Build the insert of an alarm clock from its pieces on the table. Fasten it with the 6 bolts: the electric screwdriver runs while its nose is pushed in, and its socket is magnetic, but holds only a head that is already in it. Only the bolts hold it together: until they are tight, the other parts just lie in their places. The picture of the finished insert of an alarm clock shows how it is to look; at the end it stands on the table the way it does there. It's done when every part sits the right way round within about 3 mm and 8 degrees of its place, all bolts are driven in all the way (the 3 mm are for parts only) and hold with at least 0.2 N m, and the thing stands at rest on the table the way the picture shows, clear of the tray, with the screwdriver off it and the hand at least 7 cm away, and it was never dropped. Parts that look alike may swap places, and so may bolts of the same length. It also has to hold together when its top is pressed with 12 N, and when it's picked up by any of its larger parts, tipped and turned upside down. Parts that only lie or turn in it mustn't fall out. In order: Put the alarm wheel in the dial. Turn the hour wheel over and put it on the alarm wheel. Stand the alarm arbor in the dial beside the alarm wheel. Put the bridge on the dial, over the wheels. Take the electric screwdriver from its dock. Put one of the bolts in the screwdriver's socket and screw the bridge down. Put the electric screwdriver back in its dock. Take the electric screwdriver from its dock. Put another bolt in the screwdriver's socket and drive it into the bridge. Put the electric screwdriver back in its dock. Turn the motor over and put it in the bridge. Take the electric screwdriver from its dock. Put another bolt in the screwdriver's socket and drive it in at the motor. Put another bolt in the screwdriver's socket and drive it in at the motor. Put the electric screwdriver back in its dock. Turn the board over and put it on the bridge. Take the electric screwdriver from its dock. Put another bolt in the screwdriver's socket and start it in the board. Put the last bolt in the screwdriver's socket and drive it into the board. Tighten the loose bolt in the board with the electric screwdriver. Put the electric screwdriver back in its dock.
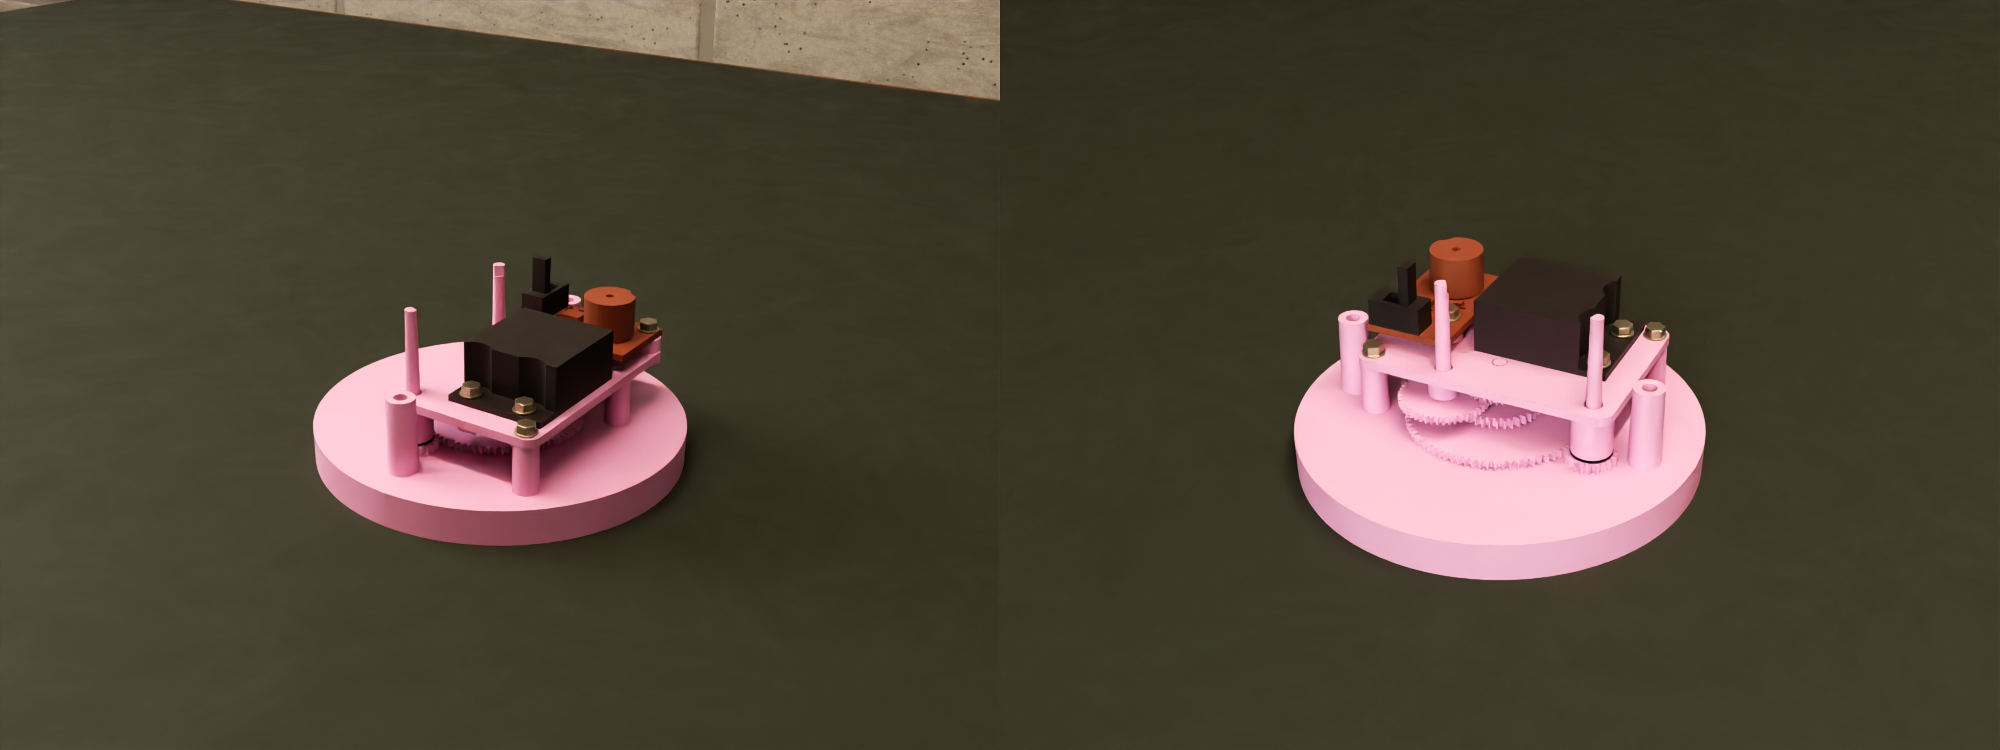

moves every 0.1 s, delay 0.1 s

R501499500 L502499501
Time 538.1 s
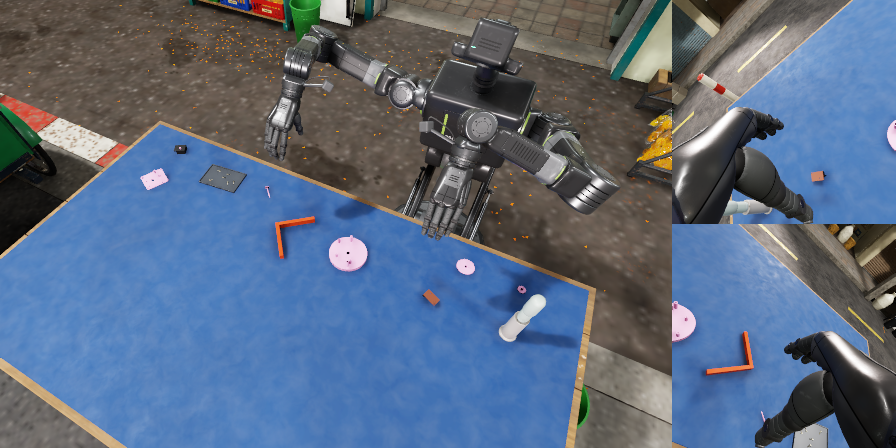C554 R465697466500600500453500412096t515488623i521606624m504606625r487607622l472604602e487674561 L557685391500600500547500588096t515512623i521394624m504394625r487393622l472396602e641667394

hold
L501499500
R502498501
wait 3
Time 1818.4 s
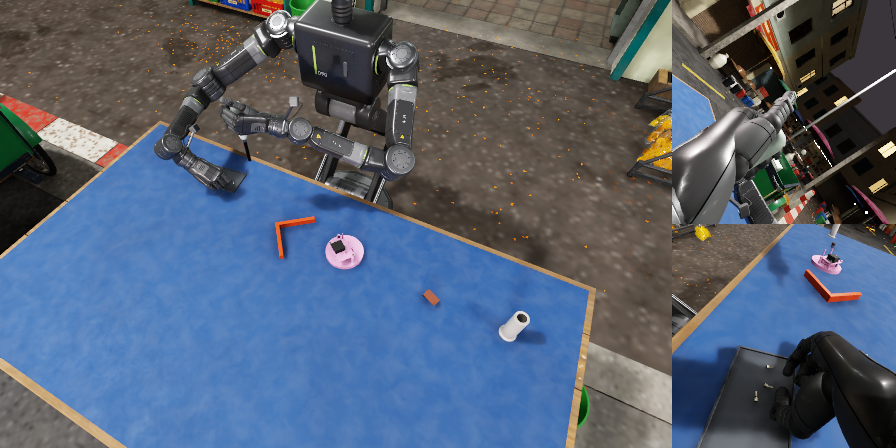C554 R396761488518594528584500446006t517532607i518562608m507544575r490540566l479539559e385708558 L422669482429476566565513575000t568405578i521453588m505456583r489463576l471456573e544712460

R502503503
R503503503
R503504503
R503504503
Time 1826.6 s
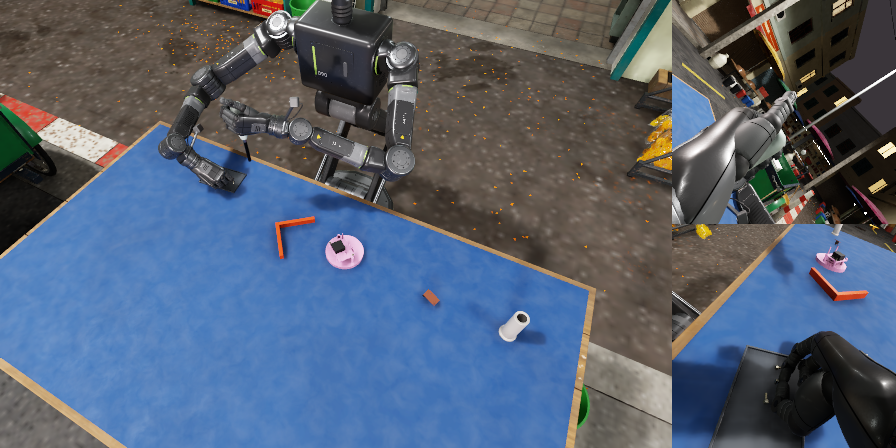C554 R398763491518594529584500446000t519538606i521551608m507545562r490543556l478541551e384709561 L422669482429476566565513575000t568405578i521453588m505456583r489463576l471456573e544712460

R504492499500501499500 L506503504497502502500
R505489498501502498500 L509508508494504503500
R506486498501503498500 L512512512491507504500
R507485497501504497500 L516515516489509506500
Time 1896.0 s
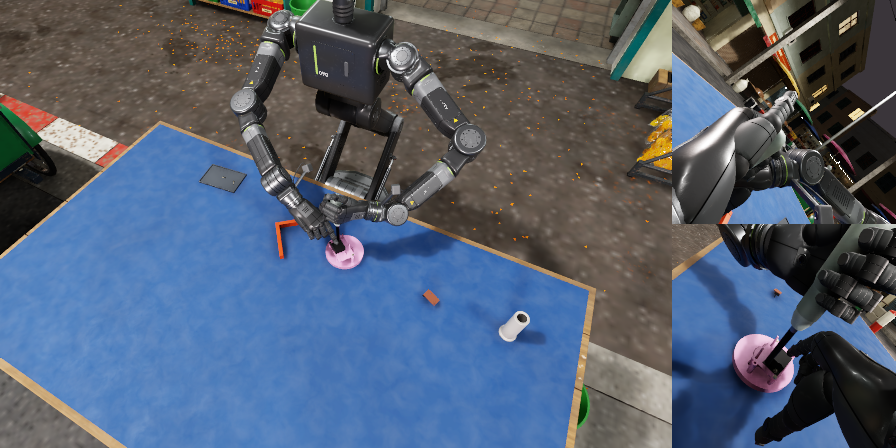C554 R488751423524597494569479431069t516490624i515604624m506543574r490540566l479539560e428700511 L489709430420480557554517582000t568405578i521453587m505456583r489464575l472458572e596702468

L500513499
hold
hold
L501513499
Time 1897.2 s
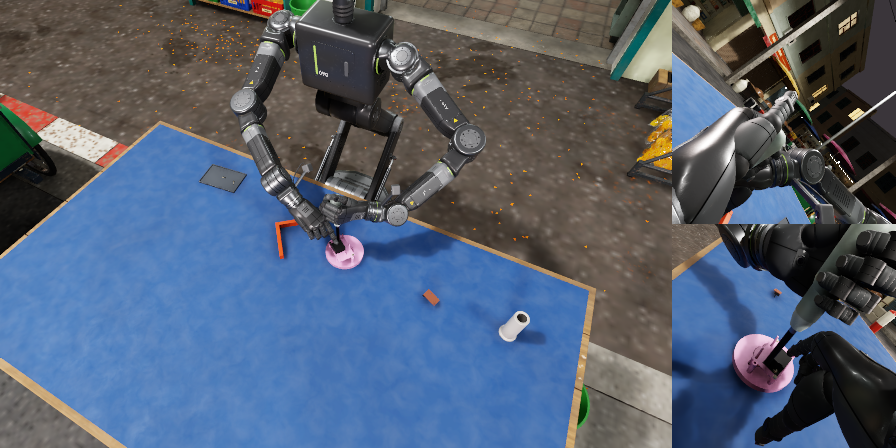C554 R488751423524597494569479431069t516490624i515604624m506543574r490540566l479539560e428700511 L488710430420481557554517582000t568405578i521453587m505456583r489464575l472458572e596702468

hold
L500513499
Lr499500494
hold
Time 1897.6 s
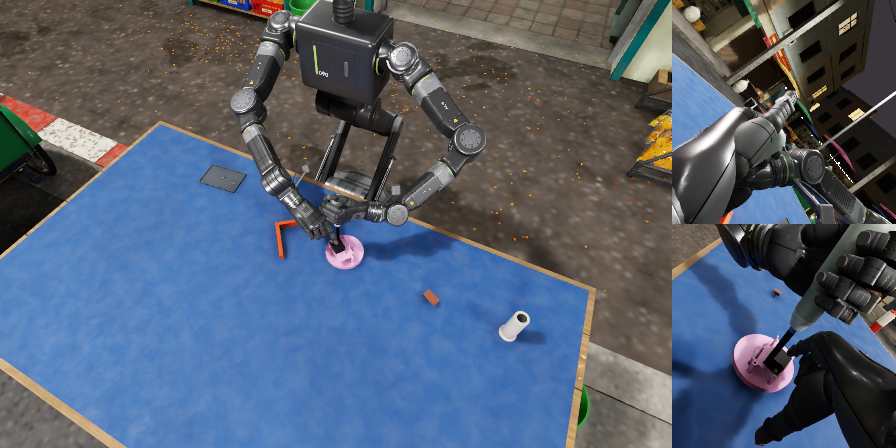C554 R488751423524597494569479431069t516490624i515604624m506543574r490540566l479539560e428700511 L488710430420480557554517582000t569406578i521453587m505456583r489463576l472457572e596702468

hold
hold
Le498523510
hold
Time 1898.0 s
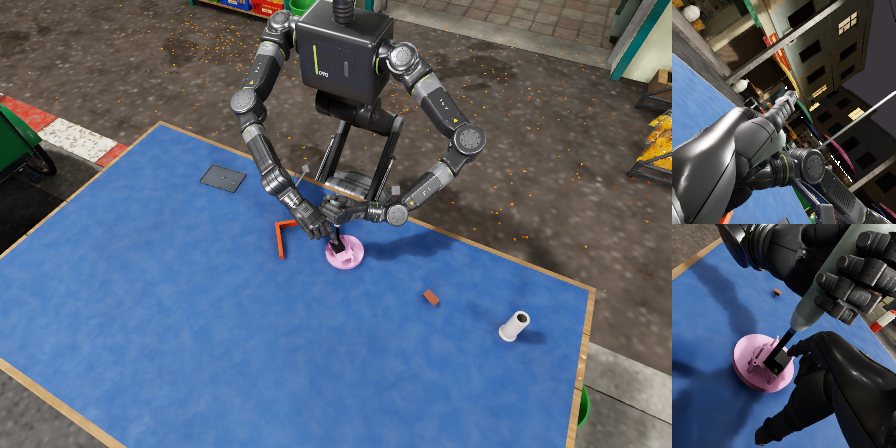C554 R488751423524597494569479431069t516490624i515604624m506543574r490540566l479539560e428700511 L488710430420481557555517582000t569406578i521453587m505456583r489464575l472458572e596704469

hold
hold
hold
hold
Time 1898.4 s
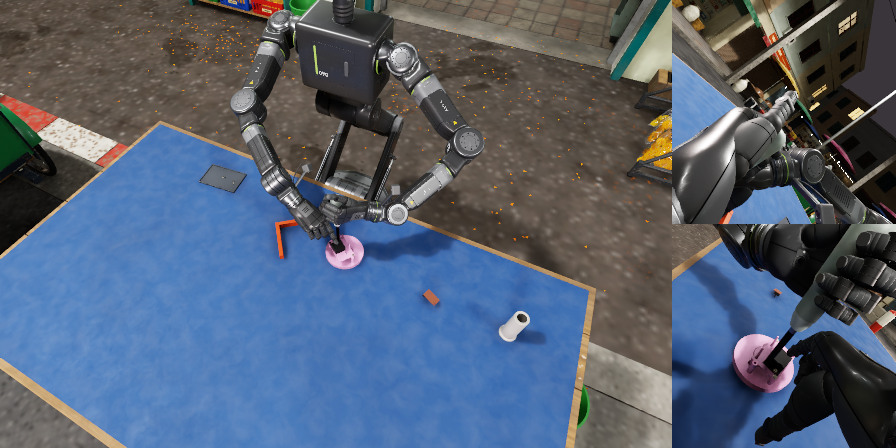C554 R488751423524597494569479431069t516490624i515604624m506543574r490540566l479539560e428700511 L488710430420481557555517582000t569406578i521453587m505456583r489464575l472458572e596706470

hold
hold
hold
hold
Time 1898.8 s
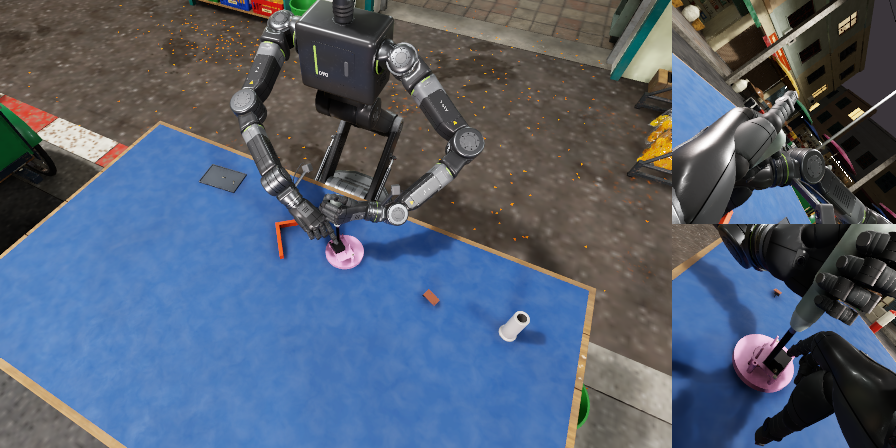C554 R488751423524597494569479431069t516490624i515604624m506543574r490540566l479539560e428700511 L488710430420481557554517582000t569406578i521453587m505456583r489464575l472458572e596706470

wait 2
L501512499
L501507498
L500502498
L500498498
L500495500
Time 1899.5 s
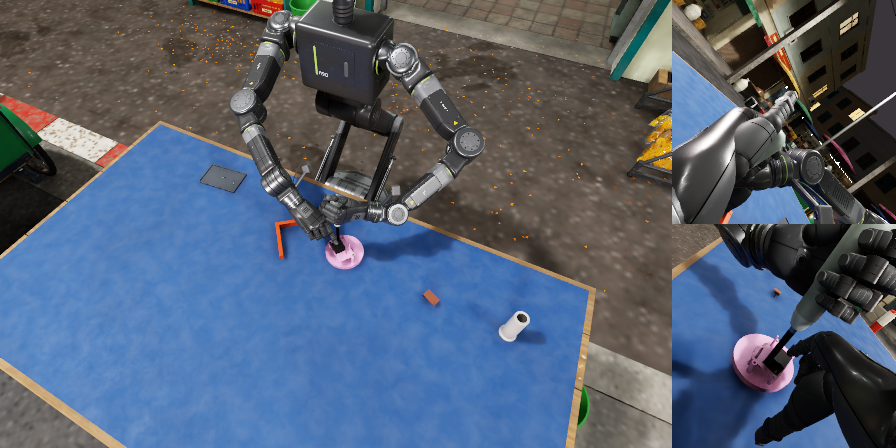C554 R488751423524597494569479431069t516490624i515604624m506543574r490540566l479539560e428700511 L488709429420480557554516582000t568405578i521453587m505456583r489464575l472458572e596706470

L501496501
hold
L500498501
Li500501494
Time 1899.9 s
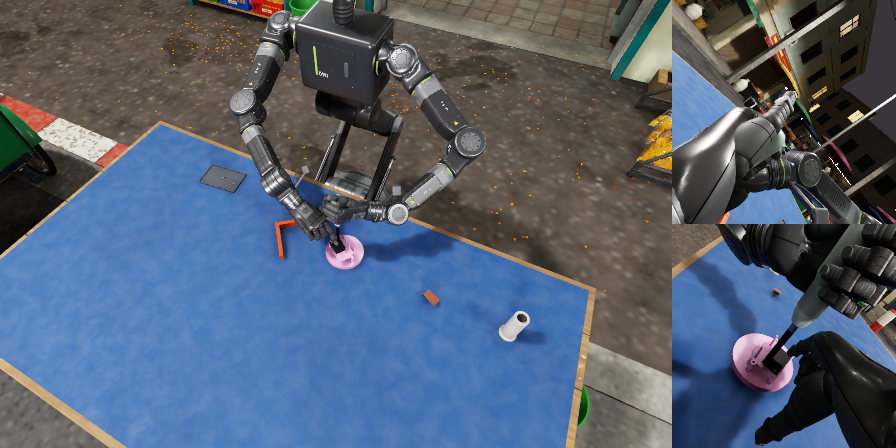C554 R487751423524597494569479431069t516490624i515604624m506543574r490540566l479539560e427699511 L489708429420478556554515583000t568405578i521453587m505456583r489464575l472458572e597706470

hold
hold
L499498502500500499500
hold
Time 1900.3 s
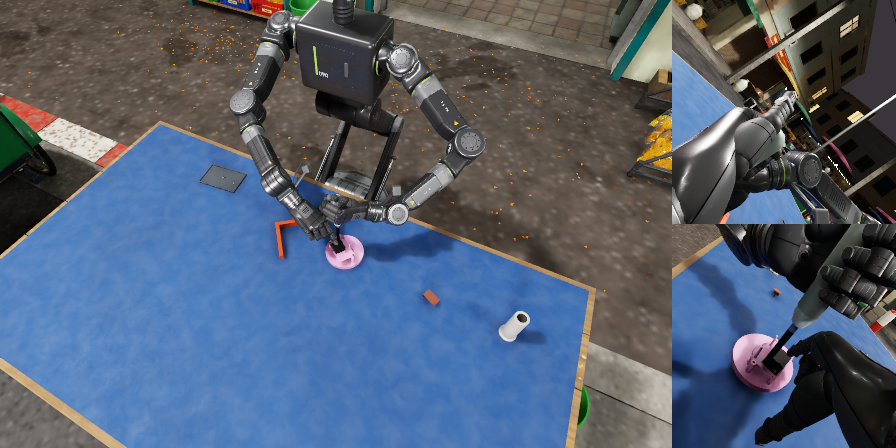C554 R487751423524597494569479431069t516490624i515604624m506543574r490540566l479539560e427699511 L489708429420478556554515583000t568405578i521453587m505456583r489464575l472458572e596705470

hold
hold
hold
hold
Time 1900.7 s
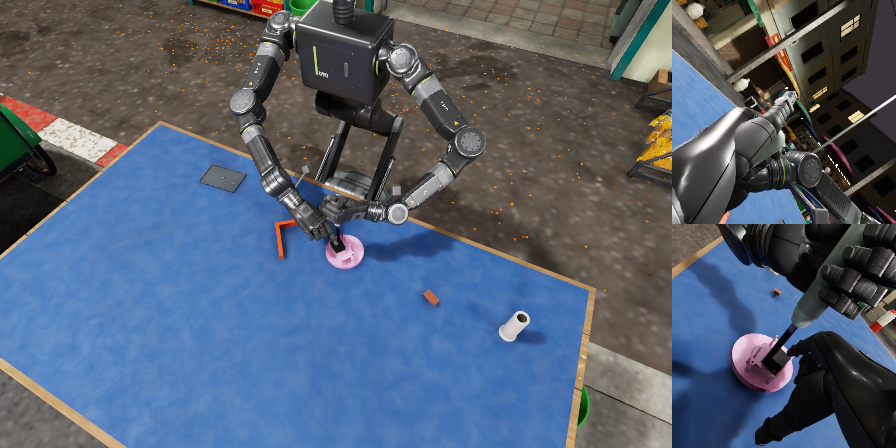C554 R487751423524597494569479431069t516490624i515604624m506543574r490540566l479539560e427699511 L489708429420478556554515583000t568405578i521453587m505456583r489464575l472458572e597705470

hold
hold
hold
hold
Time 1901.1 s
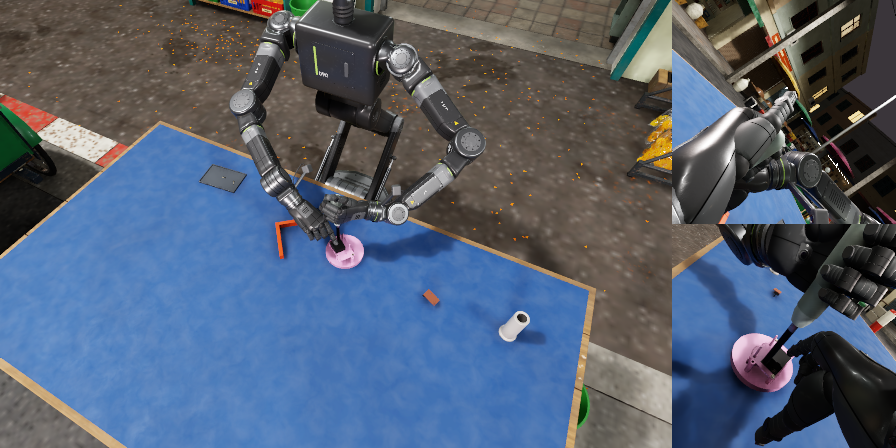C554 R487751423524597494569479431069t516490624i515604624m506543574r490540566l479539560e427700511 L489708429420478556554515583000t568405578i521453587m505456583r489464575l472458572e597705470

hold
hold
hold
hold
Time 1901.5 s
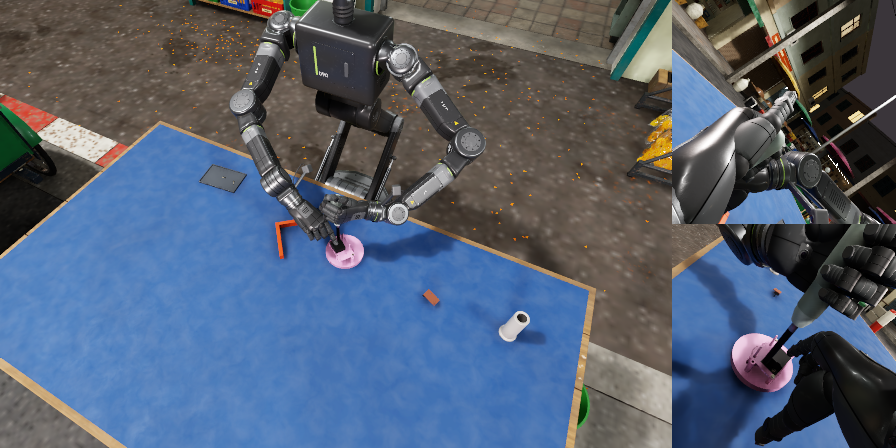C554 R487751423524597494569479431069t516490624i515604624m506543574r490540566l479539560e427700511 L489708429420478556554515583000t568405578i521453587m505456583r489464575l472458572e597705470

hold
hold
hold
hold
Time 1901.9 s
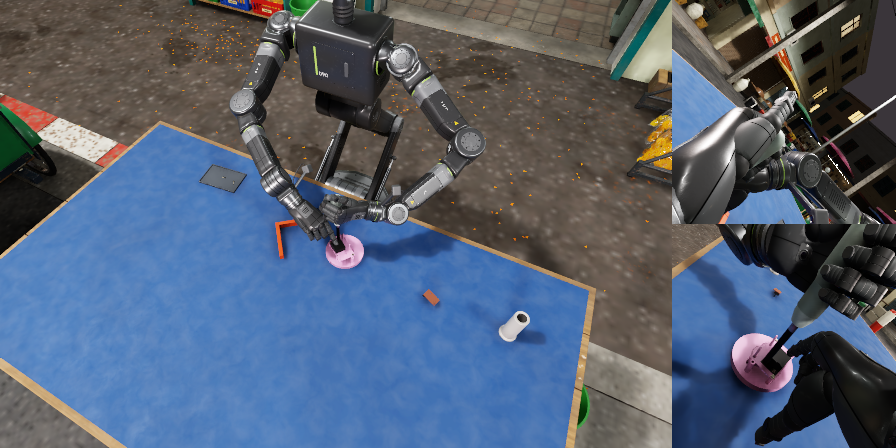C554 R487751423524597494569479431069t516490624i515604624m506543574r490540566l479539560e427700511 L489708429420478556554515583000t568405578i521453587m505456583r489464575l472458572e597705470

hold
hold
hold
hold
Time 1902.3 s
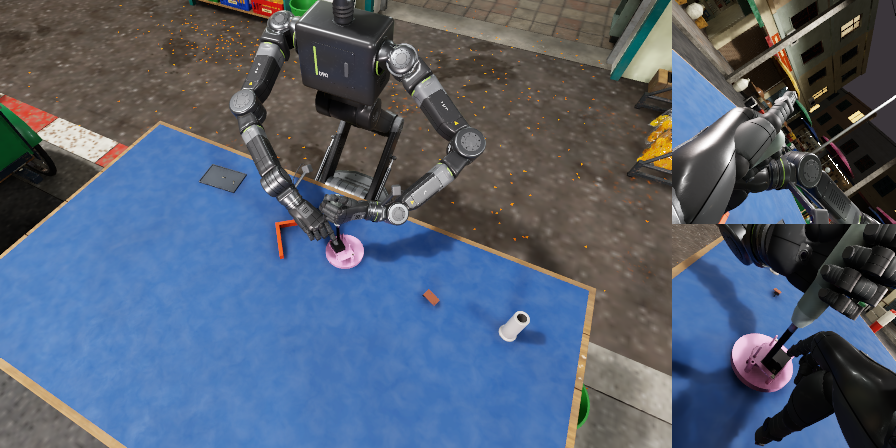C554 R487751423524597494569479431069t516490624i515604624m506543574r490540566l479539560e427700511 L489708429420478556554515583000t568405578i521453587m505456583r489464575l472458572e597705470

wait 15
Li500501495
L500498502
L500497502m500500495
Lr500499495
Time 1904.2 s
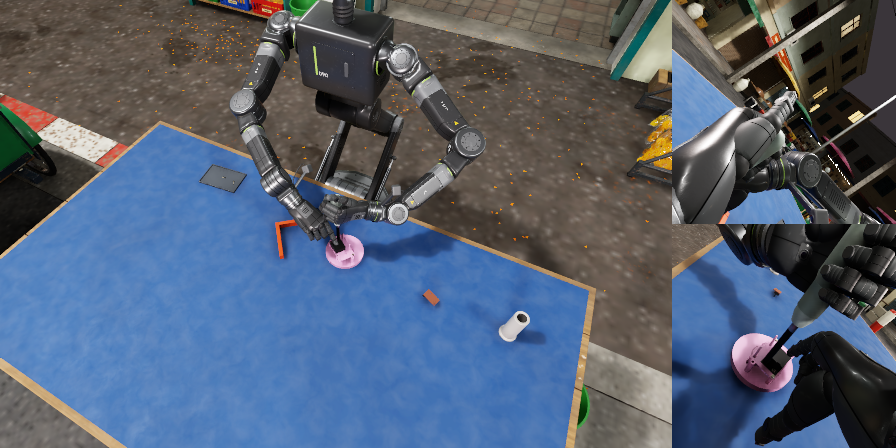C554 R487751423524597494569479431069t516490624i515604624m506543574r490540566l479539560e427700511 L489708429420478556554515583000t568405578i521453587m505456583r489464575l472458572e597705470

hold
Li500501496
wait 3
Lr500499496
R500499503500501500500
R500500504
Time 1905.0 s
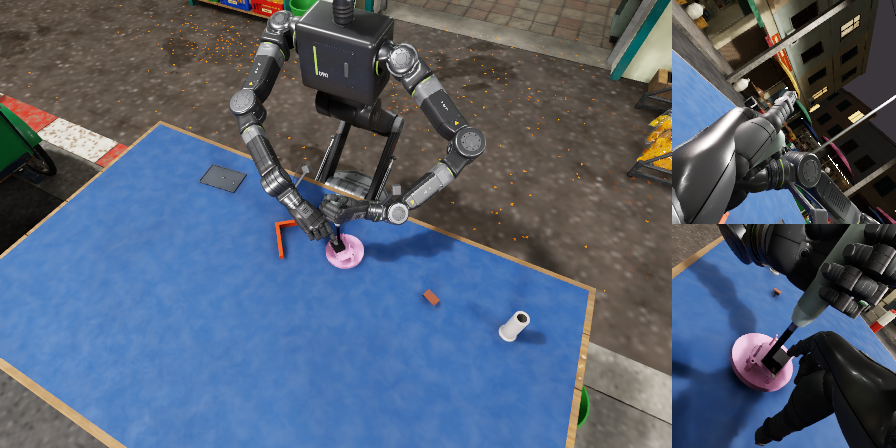C554 R488751423524597494569479431069t516490624i515604624m506543574r490540566l479539560e427700511 L489708429420478556554515583000t568405578i521453587m505457583r489464575l472458572e597705470

R500506503500501500500
R500512502
R501511502
R500504501
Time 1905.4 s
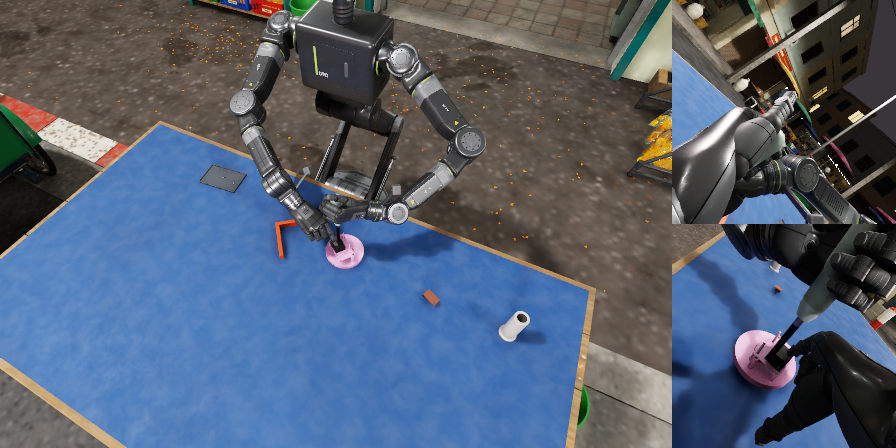C554 R488754423524597494568479430069t516490624i515605624m506543574r490540566l479539560e428702512 L489708429420478556554514583000t568405578i521453587m505457583r489464575l472458572e597705470

L499495501m500500496
Ri500499500 L499491501
L500488502
L500488503
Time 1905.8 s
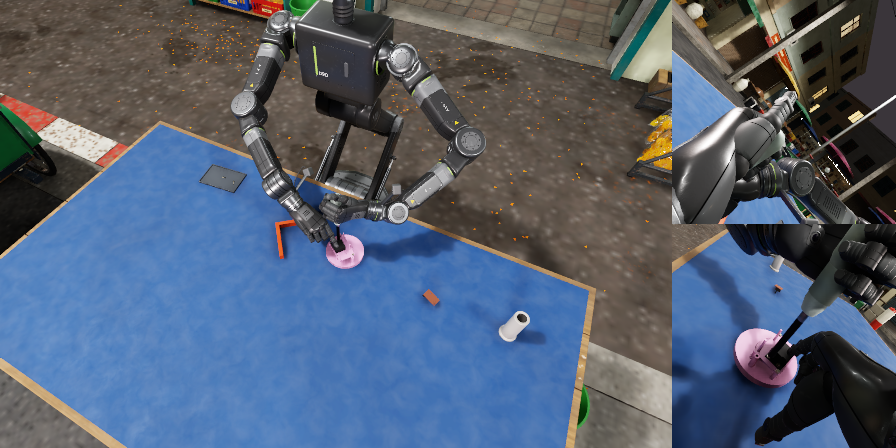C554 R488755423524597494568478430069t516490624i515605624m506543574r490540566l479539560e428702512 L489706429420478556554515583000t568405578i521453587m505457583r489464575l472458572e597704470

L500488503
Ri500498501 L500488502
R499494502i500497501 L500490502
R499486502 L499493502
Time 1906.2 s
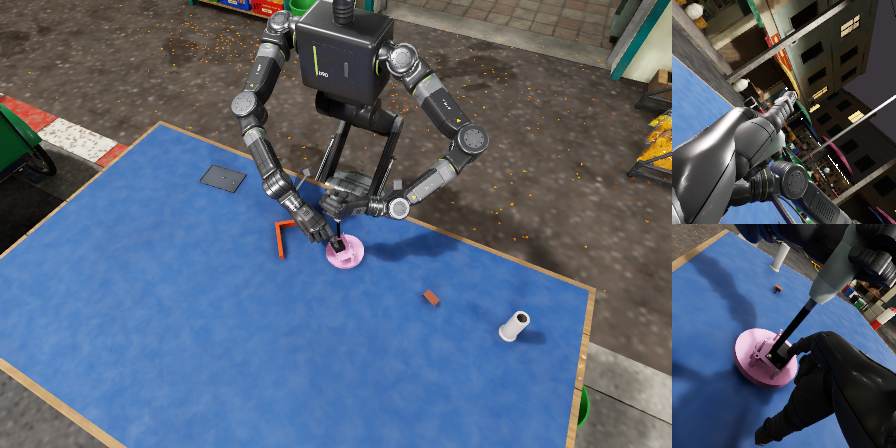C554 R488755423524597494568478430070t516490624i515605624m506543574r490540566l479539560e428702512 L489702429420478556554515583000t568405578i521453587m505457583r489464575l472458572e598702470

R499481502
R499481503i500501500
R499485503
R500490502i500501500
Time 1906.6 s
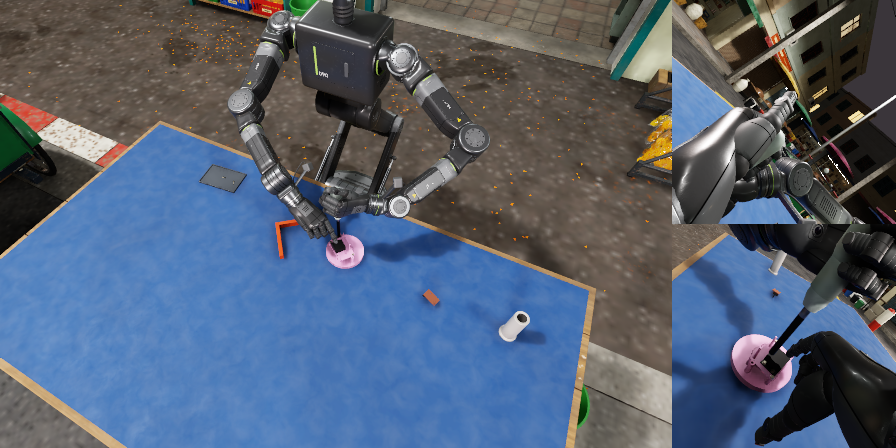C554 R488748424524597494568479430069t516490624i515603624m506543574r490540566l479539560e425698512 L489701430420478556554515583000t568405578i521453587m505457583r489464575l472458572e599702470

R500494501
hold
R500498501
hold
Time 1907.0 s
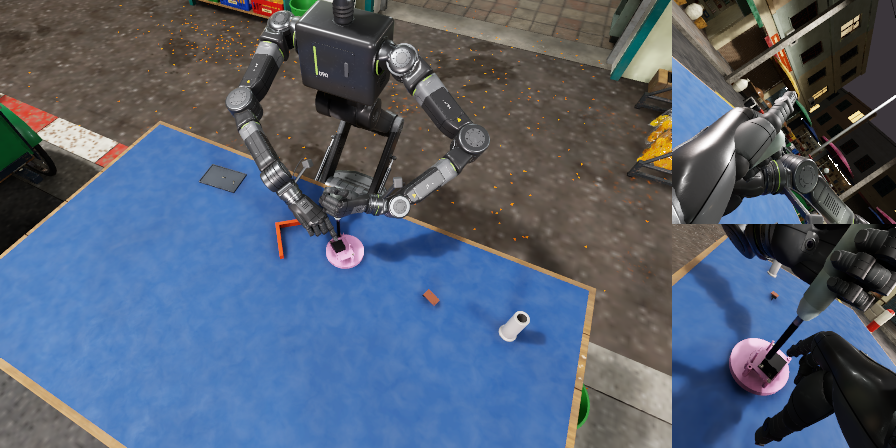C554 R488747424524597494568479430069t516490624i515604624m506543574r490540566l479539560e425698512 L489701430420478556554515583000t568405578i521453587m505457583r489464575l472458572e599702470

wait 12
L499496501i500501497m500500498r500499499
R500496502 L500492501i500501496m500500497r500499498
R501493502 L500487502
R501490501500501500500 L500482501
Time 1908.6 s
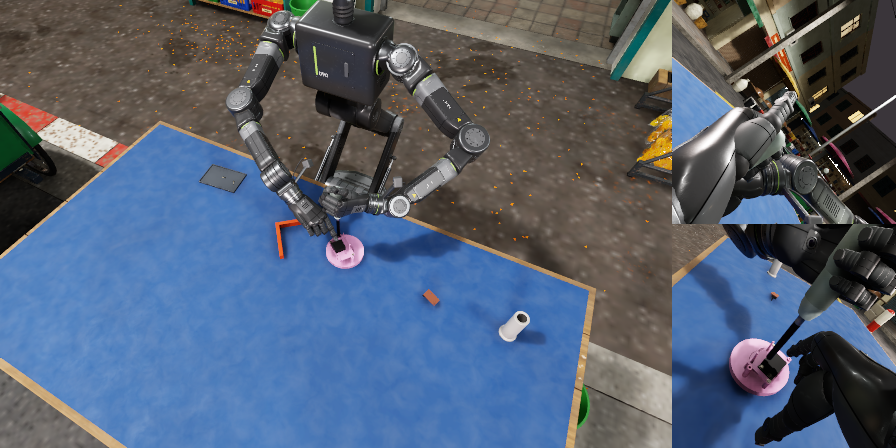C554 R488746424524597494568479430069t516490624i515604624m506543574r490540566l479539560e425697512 L489700429420478556554514583000t568405579i521453588m505457584r489464576l472458572e599701470

R500489501 L499479501i500501494m500500493r500499493
R499490502 L499482500
R499493502499501500500 L499488501
L499494501
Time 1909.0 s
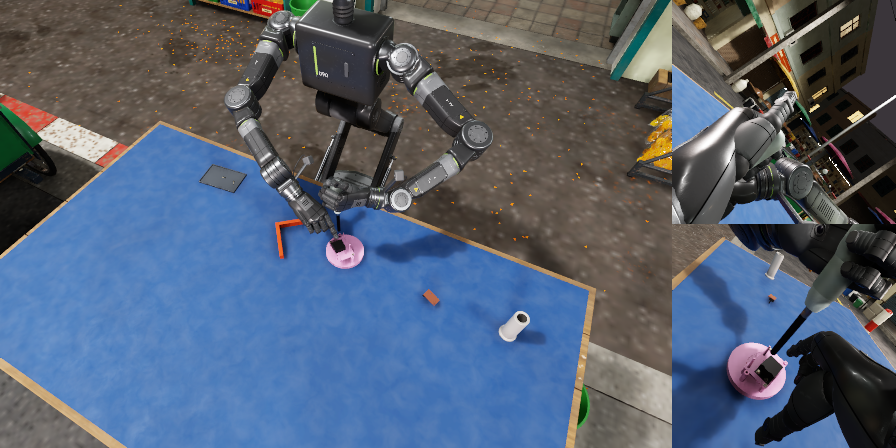C554 R488742424524597494567479429069t516490624i515604624m506543574r490540566l479539560e423695511 L489693429420478556554515583000t568405579i521453587m505457583r489464575l472458572e600698469

L500497502499500500500
hold
hold
hold
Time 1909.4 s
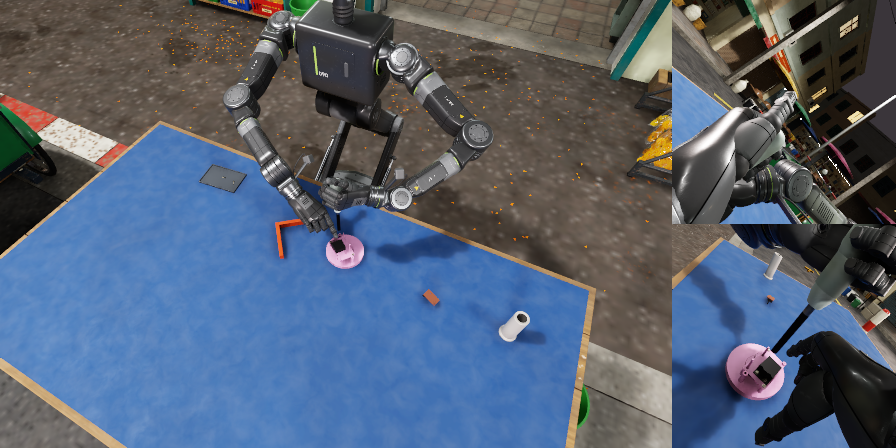C554 R488742424524597493567479429069t516490624i515604624m506543574r490540566l479539560e423695512 L489692429420478556554515583000t568405579i521453587m505457583r489464575l472458572e600698469

hold
L499498501
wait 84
R500497501 L500498503
R500491501e501492497 L501498505
R498483502 L503499509
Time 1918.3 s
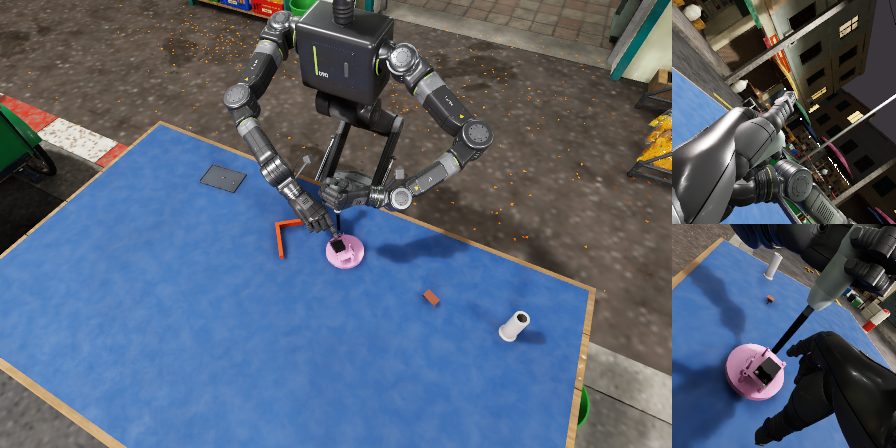C554 R488741423524597494567479429069t516490624i515604624m506543574r490540566l479539560e423694511 L489692429420478556554515583000t568405579i521453587m505457583r489464575l472458572e600698469

R491480507 L506498514
R482481512 L509498518
R474485517 L509497519
R470489519 L508498519499500499500
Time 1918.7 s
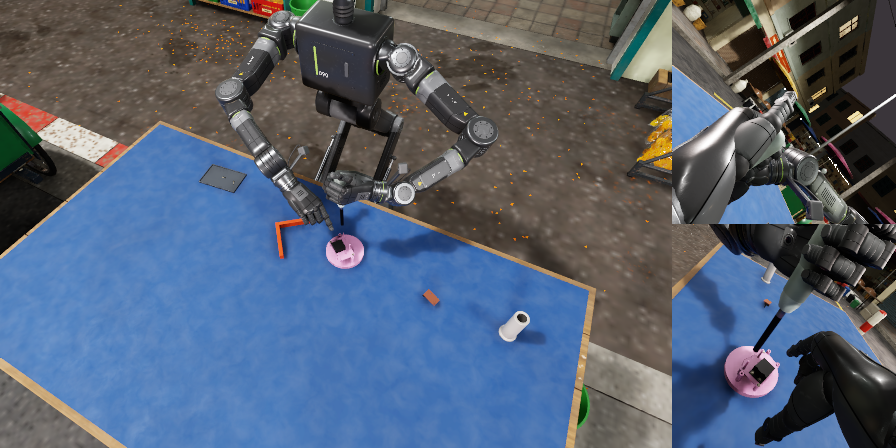C554 R482734427524597493567479429069t516490624i515604624m506543574r490540566l479539560e415690515 L492692436420478556554515583000t568405579i521453587m505457583r489464575l472458572e605697473

R473493516 L506498516
R480495512 L504498511
R490497507 L502499506
R496498503e498496500
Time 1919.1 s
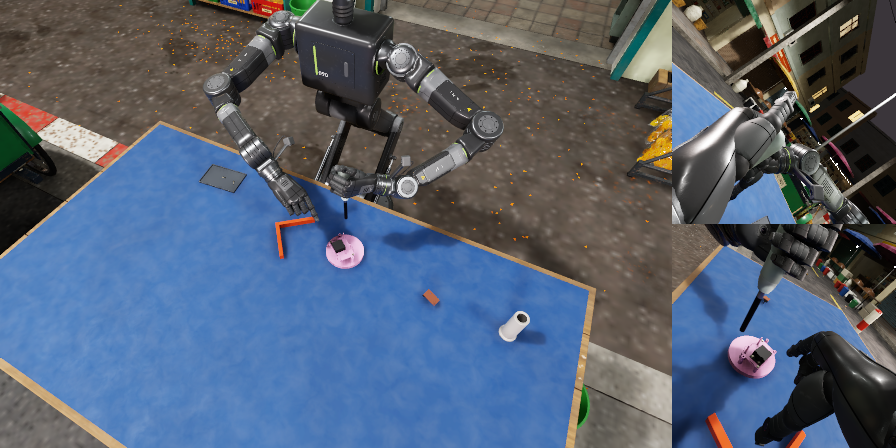C554 R473732432524597493567479429069t516490624i515604624m506543574r490540566l479539560e407690520 L494692440420479556554515583000t568405579i521453587m505457583r489464575l472458572e608695475

hold
hold
hold
hold
B500503500
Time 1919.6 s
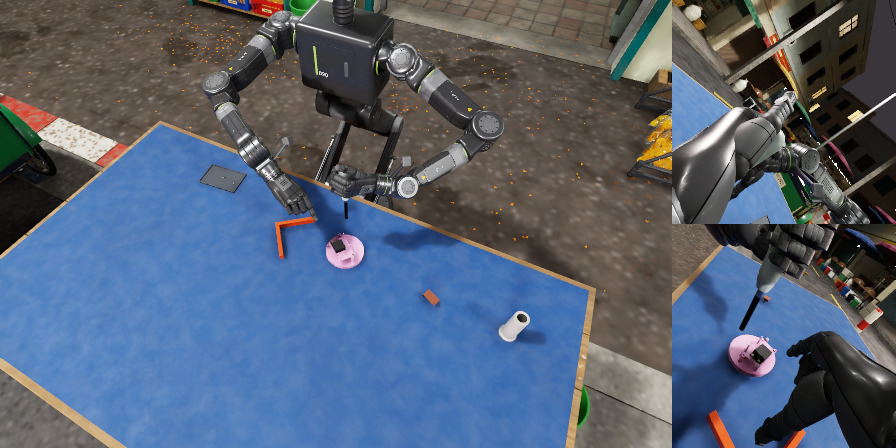C554 R473732432524597493567479429069t516490624i515604624m506543574r490540566l479539560e407689520 L494692440420479556554515583000t568405579i521453587m505457583r489464575l472458572e608695475

B500508500
B500515500
B500521500
B500527499
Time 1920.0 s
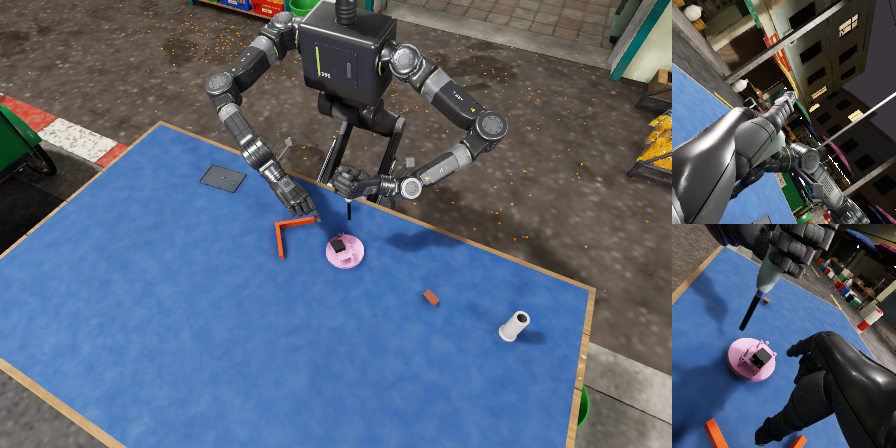C554 R478732430524597493567479429069t516490624i515604624m506543574r490540566l479539560e412689517 L499692437420479556554515583000t568405579i521453587m505457583r489464575l472458572e614695473

B500533499
B500539499
B500543500
B500548499
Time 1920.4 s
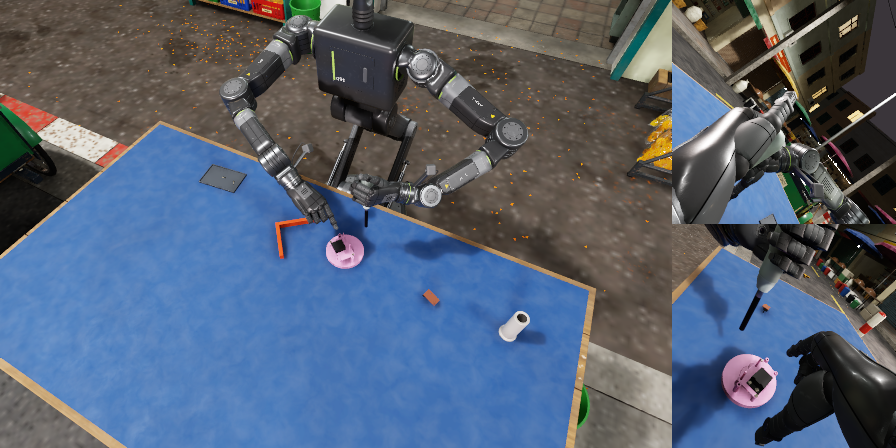C554 R492732422524597493567479429069t516490624i515604624m506543574r490540566l479539560e427689509 L514692429420479556554515583000t568405579i521453587m505457583r489464575l472458572e628695465

R500499501 B500552499
B500555499
B500558499
B500560499
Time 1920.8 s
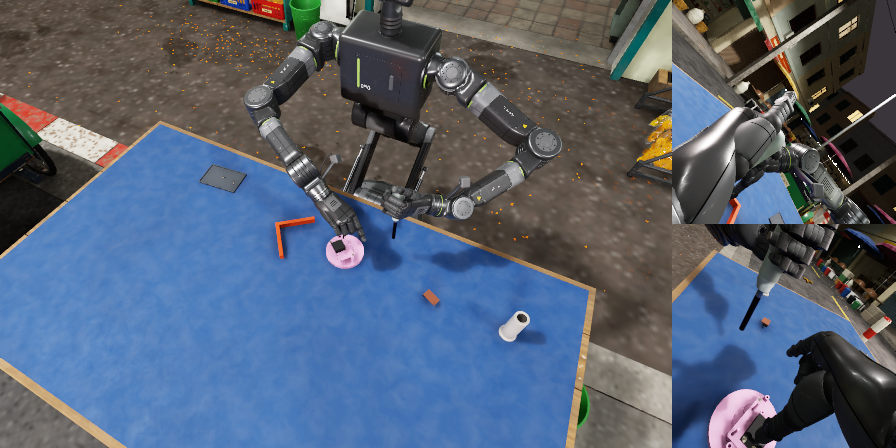C554 R513732410524597493566479428069t516490624i515604624m506543574r490540566l479539560e448689498 L535692418420479557555515582000t568405579i521453587m505457583r489464575l472458572e649695453

B500561499
B500563499
B499563499
B499561499
